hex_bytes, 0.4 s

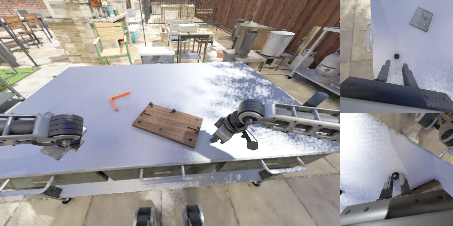R 200 435 277, -18 97 19, -73 0 -69, 19. L -388 389 212, -62 77 17, 26 0 96, 33. Base. Head -2 45. Camera 450, 0 71 71, 100 0 0

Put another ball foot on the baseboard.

7D780674E800800800DCC800800800800800800B33800800800800800
